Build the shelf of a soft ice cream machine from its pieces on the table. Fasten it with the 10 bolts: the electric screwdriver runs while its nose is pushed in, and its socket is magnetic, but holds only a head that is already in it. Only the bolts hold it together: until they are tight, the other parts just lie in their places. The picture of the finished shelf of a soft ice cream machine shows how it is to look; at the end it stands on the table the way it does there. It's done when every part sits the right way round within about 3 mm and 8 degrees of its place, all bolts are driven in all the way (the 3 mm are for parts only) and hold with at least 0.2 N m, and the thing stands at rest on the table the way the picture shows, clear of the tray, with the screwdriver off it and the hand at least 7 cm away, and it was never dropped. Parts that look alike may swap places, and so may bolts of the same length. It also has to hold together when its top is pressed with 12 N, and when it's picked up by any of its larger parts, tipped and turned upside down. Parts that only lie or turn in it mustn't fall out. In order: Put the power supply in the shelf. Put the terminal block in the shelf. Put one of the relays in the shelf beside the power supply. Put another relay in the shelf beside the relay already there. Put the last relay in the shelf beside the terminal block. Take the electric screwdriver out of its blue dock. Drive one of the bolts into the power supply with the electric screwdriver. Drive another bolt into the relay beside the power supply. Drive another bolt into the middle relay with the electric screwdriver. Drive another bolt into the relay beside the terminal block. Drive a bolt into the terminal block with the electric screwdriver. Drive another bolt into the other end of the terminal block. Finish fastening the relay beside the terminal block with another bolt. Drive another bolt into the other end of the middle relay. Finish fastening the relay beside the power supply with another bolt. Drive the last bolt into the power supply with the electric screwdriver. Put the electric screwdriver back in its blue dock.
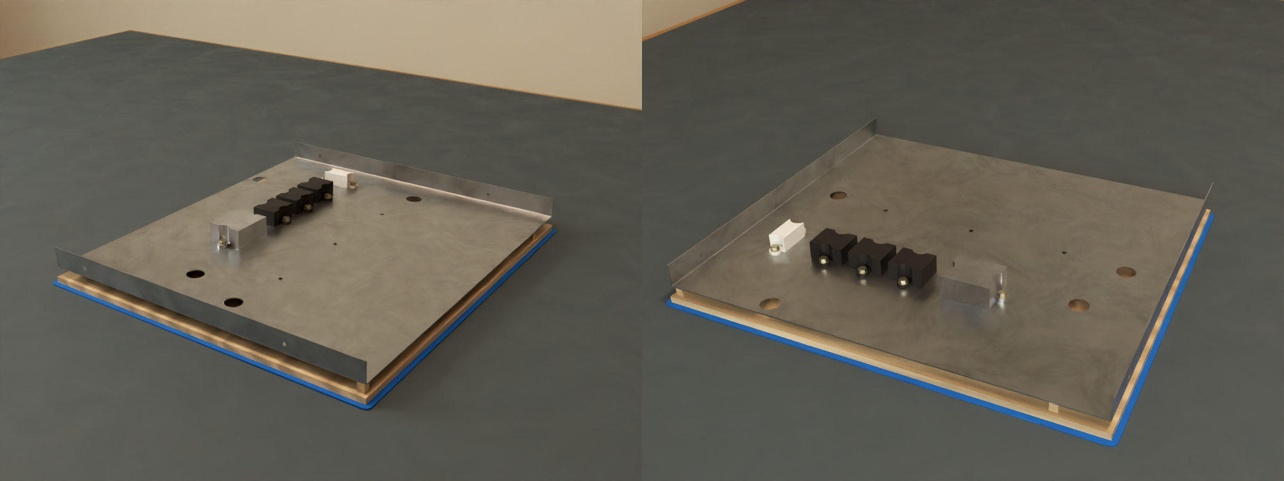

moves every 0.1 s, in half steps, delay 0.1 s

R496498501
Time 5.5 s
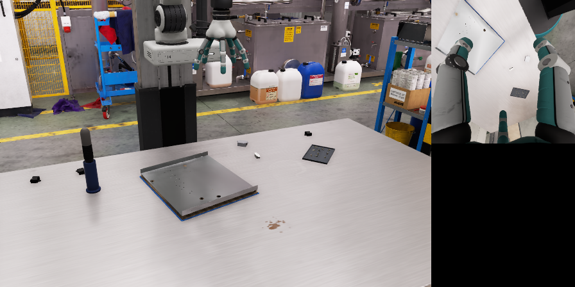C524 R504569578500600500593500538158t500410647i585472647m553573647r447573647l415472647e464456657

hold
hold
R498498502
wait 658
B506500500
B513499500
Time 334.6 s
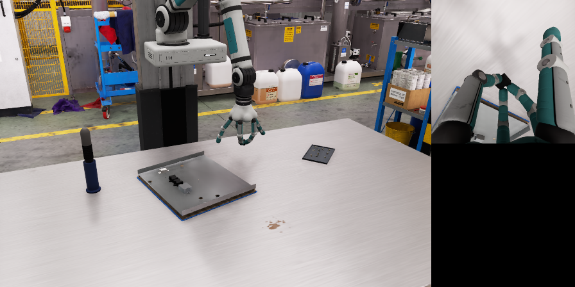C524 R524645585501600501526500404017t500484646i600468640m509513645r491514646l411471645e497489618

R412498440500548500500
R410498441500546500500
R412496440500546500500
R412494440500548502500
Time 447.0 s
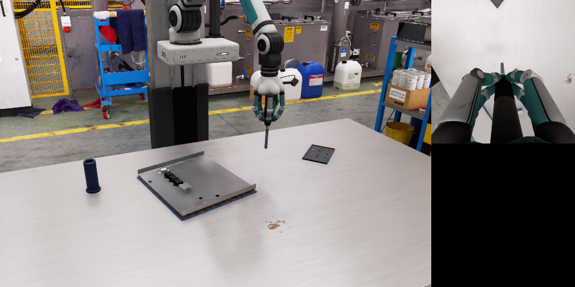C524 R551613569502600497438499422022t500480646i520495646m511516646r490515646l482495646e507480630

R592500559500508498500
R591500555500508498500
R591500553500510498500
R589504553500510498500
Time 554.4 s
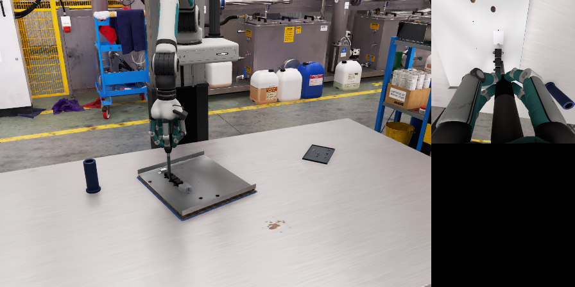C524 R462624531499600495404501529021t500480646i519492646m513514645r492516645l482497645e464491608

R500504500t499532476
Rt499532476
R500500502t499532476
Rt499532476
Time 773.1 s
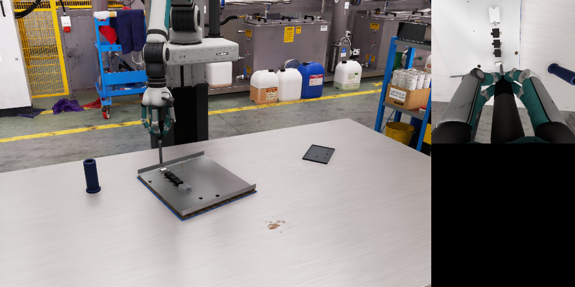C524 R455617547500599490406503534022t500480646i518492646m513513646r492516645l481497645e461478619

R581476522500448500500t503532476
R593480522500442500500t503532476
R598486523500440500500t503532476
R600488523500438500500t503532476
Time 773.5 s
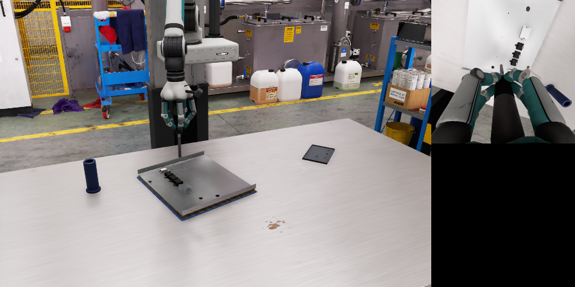C524 R474614551503599491400503493022t500480646i518492646m513513646r492516645l481497645e469474623

R598490525500438498500t503532476
R598492525502438498500t503532476
R600494527502440498500t503532477
R604496526500440498500t503532477
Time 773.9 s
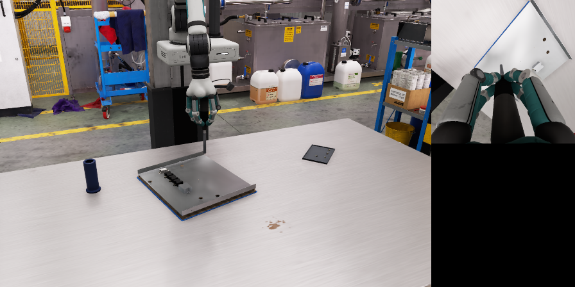C524 R496613556507600494414503450021t500480646i518492646m513513646r492516645l481497645e478473625

R604496526500438500500t503532477
R602496527500438500500t503532477
R603496529500440498500t503532477
R604496526500440498500t503532477
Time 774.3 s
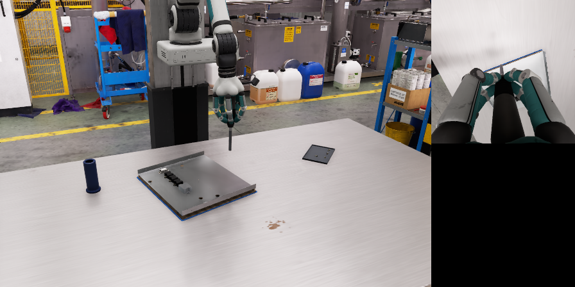C524 R519613562509600497445503417021t500480646i518492646m513513646r492516645l481497645e488474627

R604496524502440498500t503532477
R600500523502440500500t503532477m471467461
R598502523500440500500t503532476
R600502523500438498500t503532476
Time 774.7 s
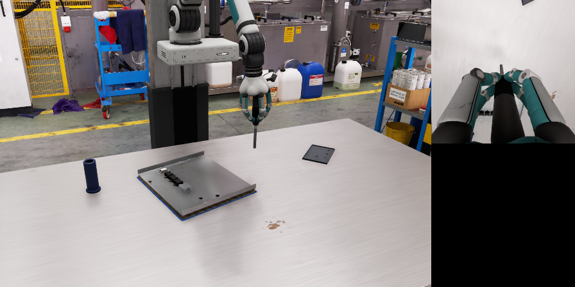C524 R541613567509600502487503401021t500480646i518492646m513513646r492516645l481497645e499478627

R600502523500438498500t503532476
R599502519500440498500t503532476
R599504519500440498500t503532476
R601506521500440500500t503532476
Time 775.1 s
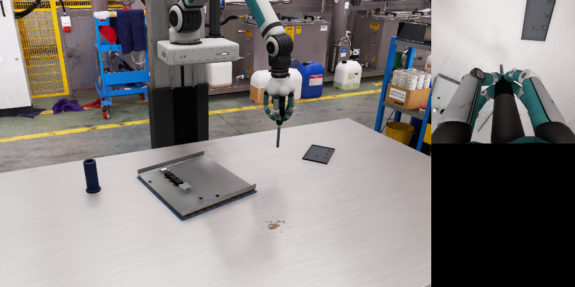C524 R560614570508600505527503404021t500480646i518492646m513513646r492516645l481497645e507483628

R602508525500440500500t503532476
R600506527502440498500t503532476
R598504525502440498500t503532476
R597506521500440498500t503532476
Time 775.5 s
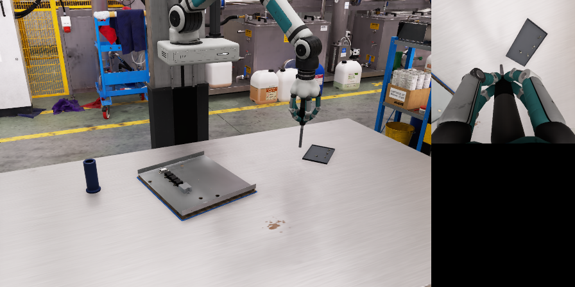C524 R582616575505599509566504425021t500480646i518492646m513513646r492516645l481497645e519493628

R595512522500442498500t503532476
R589520523500446500500t503532476
R573520520500456500500t503532476
R549514512500470498500t503532476
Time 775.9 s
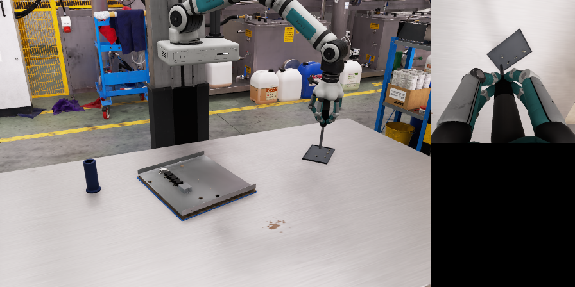C524 R604621580500599510592504462021t500480646i518492646m513513646r492516645l481497645e533511630

R523506506500484498500t503532476
R507500503t503532476i457516457
Rt503532476
Rt503532476
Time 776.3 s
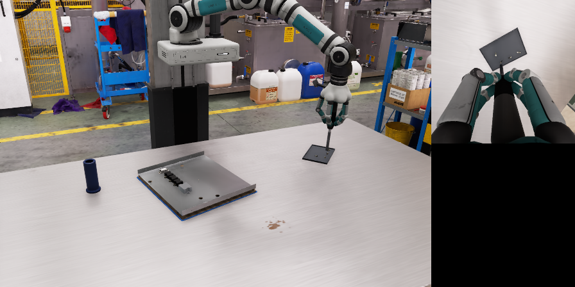C524 R608622581499599510595504468021t500480646i518492646m513513646r492516645l481497645e535515630

Rt503532476
Rt503532476
Rt503532476
Rt503532476
Rt503532476
Rt503532476
Rt503532476
Rt503532476
Rt503532476
Rt503532476
Rt503532476
Rt503532476
Rt503532476
Rt503532476
Rt503532476
Rt503532476
Rt503532477r520465466
Rt503532477
Rt503532477
Rt503532476
Rt503532477
Rt503532477
Rt503532477
Rt503532477
Rt503532477
Rt503532477
Rt503532476
Rt503532476
Rt503532477
Rt503532477
Rt503532477
Rt503532476
Rt503532476
Rt503532476
Rt503532477
Rt503532477
Rt503532477
Rt503532476
Rt503532476
Rt503532477
Rt503532477
Rt503532477
Rt503532477
Rt503532477
Rt503532477
Rt503532477
Rt503532477
Rt503532477
Rt503532477
Rt503532477
Rt503532476
Rt503532476
Rt503532477
Rt503532477
Rt503532476
Rt503532476
Rt503532476
Rt503532476
Rt503532476
Rt503532476
Rt503532476
Rt503532476
Rt503532476
Rt503532476
Rt503532476
Rt503532476
Rt503532476
Rt503532476m471466460
Rt503532476
Rt503532476
Rt503532476
Rt503532476
Rt503532476
Rt503532476
Rt503532476
Rt503532476
Rt503532476
Rt503532476
Rt503532476
Rt503532476
Rt503532476
Rt503532476
Rt503532476
Rt503532476
R496502503t503532476
R494514503498500498500t503532476
R492524503t503532476
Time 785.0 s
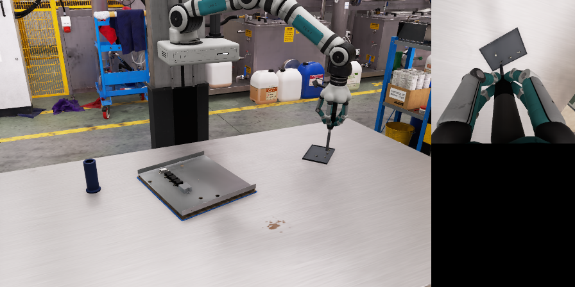C524 R607623581500599510595504468021t500480646i518492646m513513646r492516645l481497645e535515630

R493526505t503532476
R494522503t503532476
R496512501t503532476
R498504500500502498500t503532476
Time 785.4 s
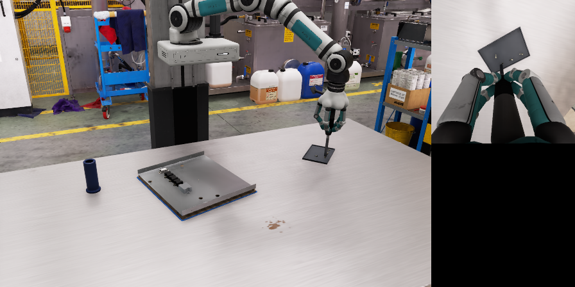C524 R607629581500600509595503468021t500480646i518492646m513513646r492516645l481497645e535517630

R496500503500504498500t503532476
R492498514500518500500t503532476
R486496527500540500500t503532476r519465466
R485496539500560500500t503532476
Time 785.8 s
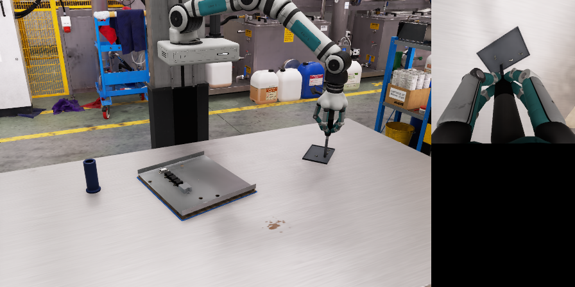C524 R606630584502600509589502454021t500480646i518492646m513513646r492516645l481497645e535514631

R488498547500576500500t503532476i457517456
R497498549500586500500t503532476
R507496550502592500500t503532476
R518494544502594500500t503532476l542507463
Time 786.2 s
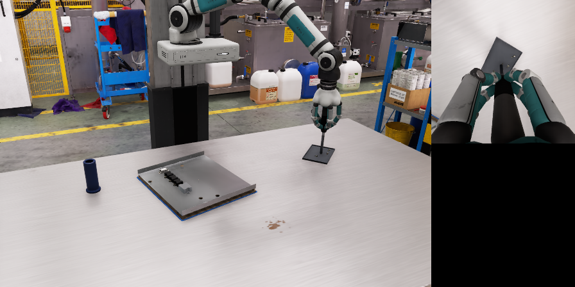C524 R605630592506600507554502416021t500480646i518492646m512513646r492516645l481497645e534507634

R525492536500594500500t503532476
R528492530500592500500t503532476
R529494523500588500500t503532476
R530496519500578500500t503532476
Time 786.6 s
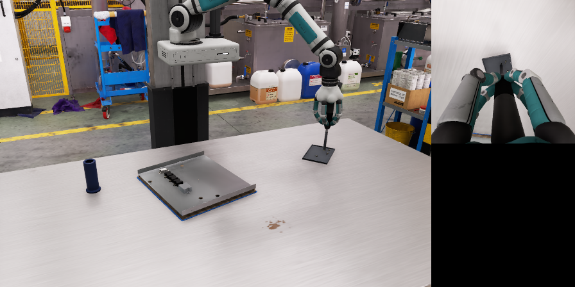C524 R611629600509600502489503401021t500480646i518492646m512513646r492516645l481497645e536504640

R527498517500552498500t503532476
R525498514500528498500t503532476i457516456
R517498507t503532476
R513496502t503532476
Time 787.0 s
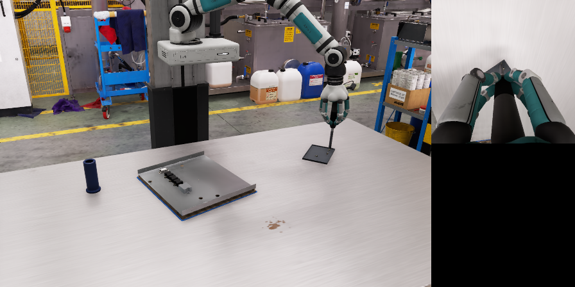C524 R617630603509600499456503410021t500480646i518492646m512513646r492516645l481497645e539507642

R506496499t503532477
R502492502500500498500t503532476
R497484505498500498500t503532476
R488480510493502493500t503532476
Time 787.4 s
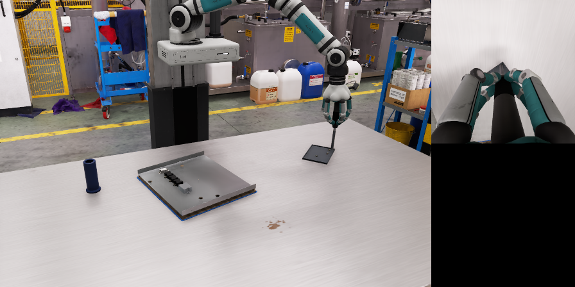C524 R619629602509600498456503410021t500480646i518492646m512513646r492516645l481497645e540508643

R473482521483502483500t503532476
R461488529477504474500t503532477
R453496531478504467500t503532477
R450504525484502464500t503532476
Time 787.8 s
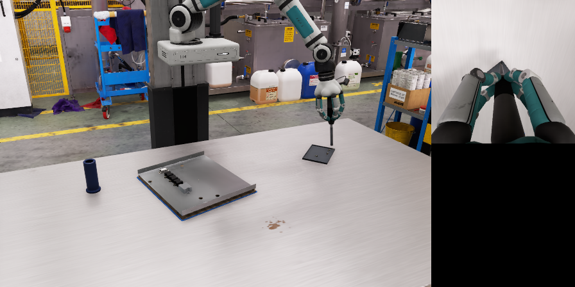C524 R613627607526595483454497411021t500480646i518492646m512513646r492516645l481497645e534493648

R453508519490500465500t503532477m472466461
R455510512492502467500t503532477
R454512506494504465500t503532477
R450518503495506460500t503532477i457516457
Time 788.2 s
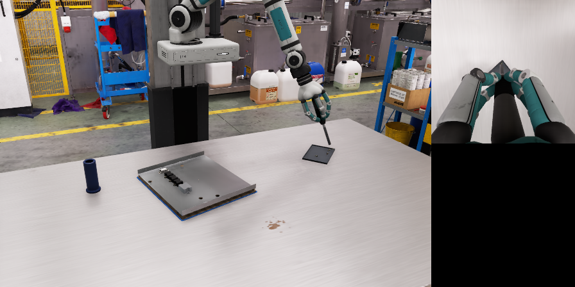C524 R605629610546586477452502412021t500480646i518492646m513513646r492516645l481497645e530488649

R448522503502506455500t503532477
R447524501510508452500t503532477
R451528499516510451500t503532477
R455532496520512450500t503532477r520465467
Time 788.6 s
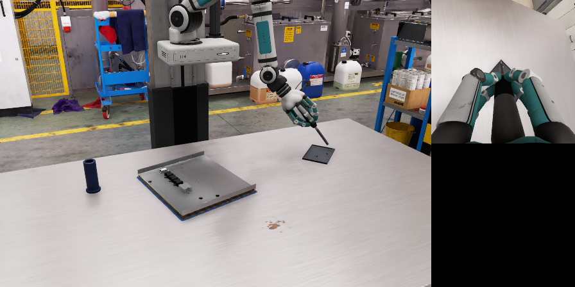C524 R594635610573564476451525416021t500480646i518492646m513513646r492516645l481497645e529495638

R457538495524512451500t503532477
R460542495526510451500t503532477
R467540496523508455500t503532477
R473534497518506464500t503532477
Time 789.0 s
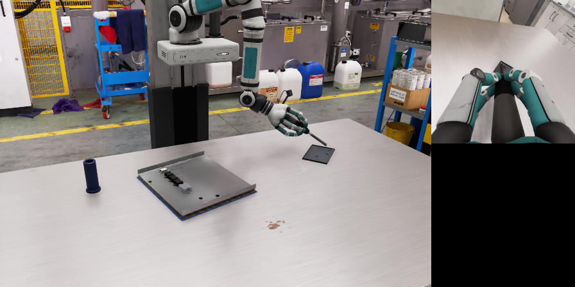C524 R587642609588543479457552426021t500480646i518492646m513513646r492516645l481497645e529511626

R483520497512502476500t503532477i457517456
Rt503532477
Rt503532477
Rt503532477
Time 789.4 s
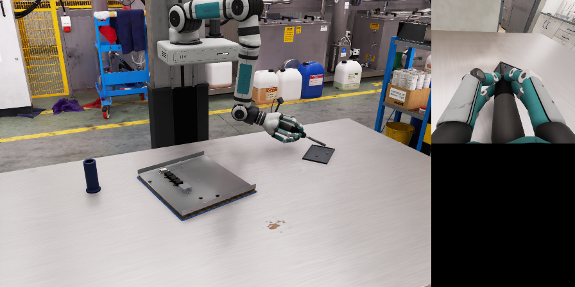C524 R585646608593531480464562431021t500480646i518492646m513513646r492516645l481497645e528525619

Rt503532477
Rt503532477
Rt503532477
Rt503532477
Rt503532477
Rt503532477
Rt503532477
Rt503532477l542506463
Rt503532477
Rt503532477
Rt503532477
Rt503532477
Rt503532477
Rt503532477
Rt503532477
Rt503532477
Rt503532477
Rt503532477
Rt503532477
Rt503532477
Rt503532477
Rt503532477
Rt503532477
Rt503532477
Rt503532477
Rt503532477
Rt503532477
Rt503532477
Rt503532477
Rt503532477
Rt503532477
Rt503532477
Rt503532477
Rt503532477
Rt503532477
Rt503532477
Rt503532477
Rt503532477
Rt503532477
Rt503532477
Rt503532477
Rt503532477
Rt503532477
Rt503532477
Rt503532477
Rt503532477
R500500500504502499500t503532477
R508502501512506498500t503532477
R512506500520508497500t503532477
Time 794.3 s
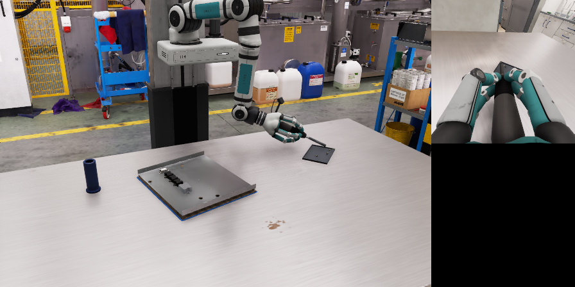C524 R585646608593531480463565434021t500480646i518492646m513513646r492516645l481497645e528525620

R514508500522510496500t503532477r520466466
R512508500518508497500t503532477
R511504502t503532477
R508502501502502500500t503532477
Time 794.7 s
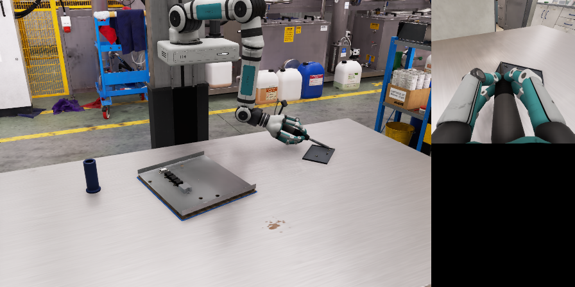C524 R589649608592532479462573444021t500480646i518492646m513513646r492516645l481497645e530527621

R508500501t503532477i457516457
R508498499t503532477
R506498499498498502500t503532477
R504498499489494504500t503532477m471467461
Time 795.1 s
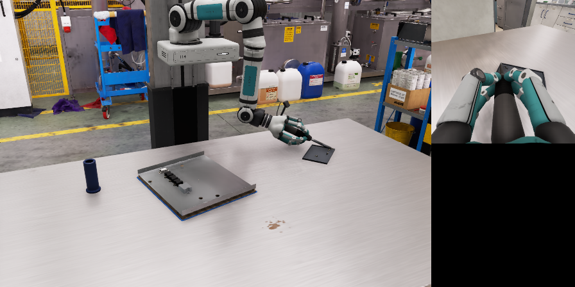C524 R591649608592532478461573444021t500480646i518492646m513513646r492516645l482497645e531527622

R502500500472488505500t503532477i458517458r520466467
R502500500465484506500t503532477
R502498500467484506500t503532477i457517457
R498496500485492505500t503532477
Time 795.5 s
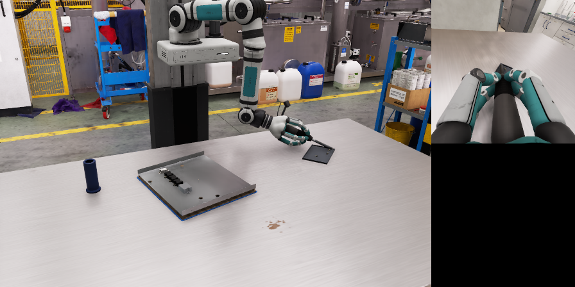C524 R591649607593531480465558426021t500480646i518492646m513513646r492516645l482497645e531528621

R498496500510504500500t503531477
R494492501522508498500t503532477
R490490500516506499500t503532477
R482486501508504499500t503531477i457517456
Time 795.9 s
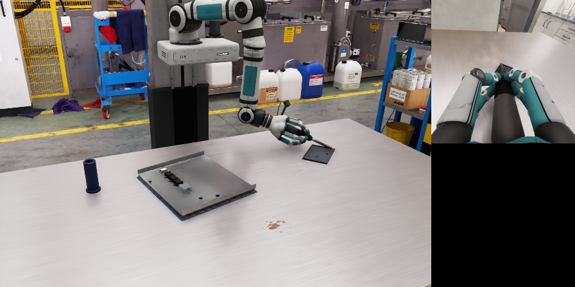C524 R591648607593532480463564432021t500480646i518492646m512513646r492516645l481497645e530527621

R474486505t503531477
R471486507t503531477
R475486506t503531478
R483488505t503531478
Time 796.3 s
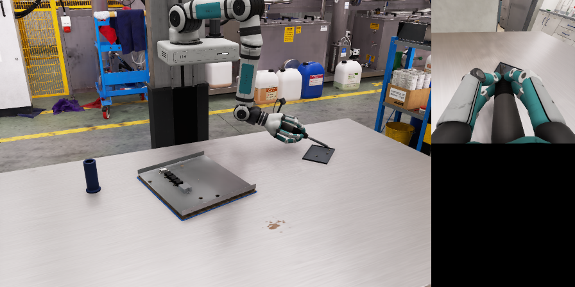C524 R585646608593532479463565434021t500480646i518492646m512513646r492516645l481497645e528524620

Rt503531478
R496496501t503531478
Rt503531478
Rt503531478
Rt503531478
Rt503531478
Rt503531478
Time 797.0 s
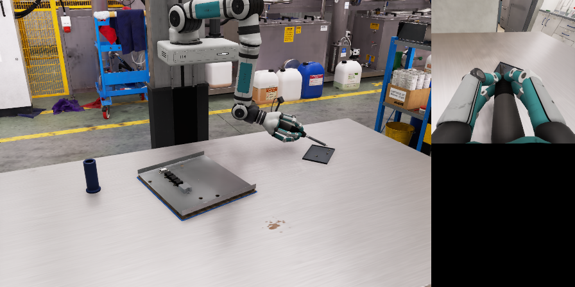C524 R585645608593532479463565434021t500480646i518492646m512513646r492516645l481497645e528524620

Rt503531478
Rt503531478
Rt503531478
Rt503531478
Rt503531478
Rt503531478
Rt503531478
Rt503531477
Rt503531477
Rt503531478
Rt503531478
Rt503531478
Rt503531477
Rt503531477
Rt503531478
Rt503531478
Rt503531478
Rt503531478
Rt503531478
Rt503531478
Rt503531478
Rt503531478
Rt503531478
Rt503531478
Rt503531478
Rt503531478
Rt503531478
Rt503531478
Rt503531478
Rt503531478
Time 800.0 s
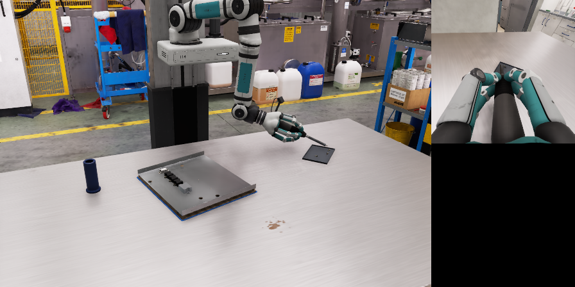C524 R585645608593532479463565434021t500480646i518492646m512513646r492516645l481497645e528524620

Rt503531478
Rt503531478m472466461
Rt503531478
Rt503531478
Rt503531478
Rt503531478
Rt503531478
Rt503531478
Rt503531478
Rt503531478
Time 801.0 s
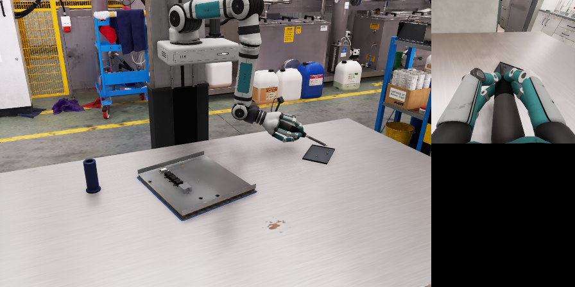C524 R585645608593532479463565434021t500480646i518492646m513513646r492516645l481497645e528524620

Rt503531478
Rt503531478
Rt503531478
R496494501t503531478
R489484498501502504500t503531478
R477468496500504510500t503531478
R458448491499508516500t503531478
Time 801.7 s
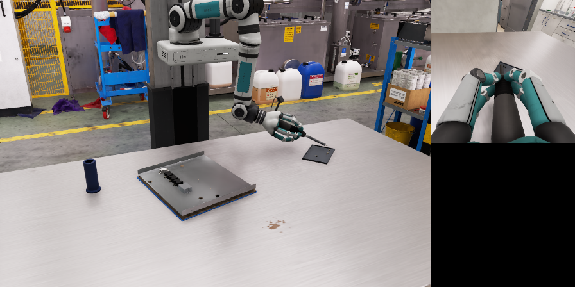C524 R584644608592533479462565434021t500480646i518492646m513513646r492516645l481497645e528522620

R441436486498512525500t503531478
R425434481497516531500t503531478
R415438477498518535500t503531477
R412446471500520535500t503531478
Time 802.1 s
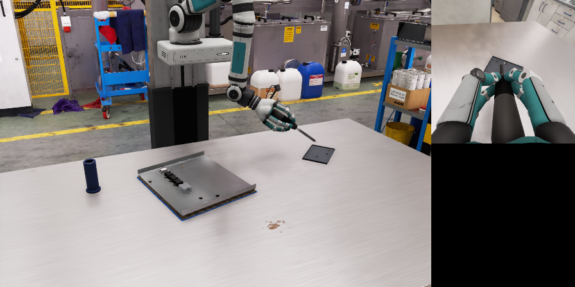C524 R572633605583547471446556437021t500480646i518492646m513513646r492516645l481497645e520502622

R413452465500520535500t503531478
R412458463502520534500t503531478
R412462461504522532500t503531478
R409464455505524530500t503531478
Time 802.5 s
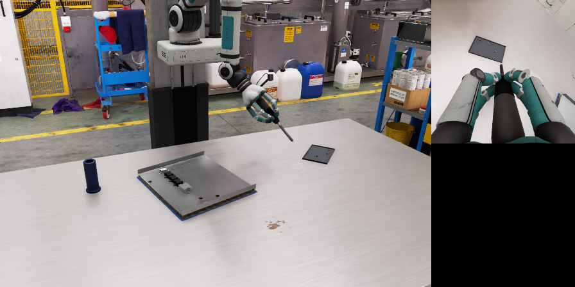C524 R551623597561568460424538448021t500480646i518492646m513513646r492516645l481497645e504477632

R408468449507526529500t503531478
R408472449509528527500t503531478
R412478451510528523500t503531478r519465467
R412482449514528520500t503531478
